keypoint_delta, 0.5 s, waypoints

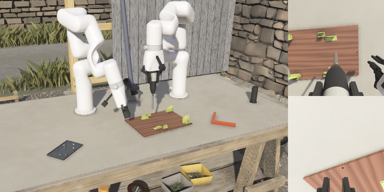R -87 668 1486, 30 95 -6, -1 6 100, 16. L 51 484 1509, 0 100 0, -91 0 -42, 34. Camera 765, 0 36 93, 100 -1 0

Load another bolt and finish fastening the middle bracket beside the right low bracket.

R360498390466502478433512468 L500499500514500506487500494
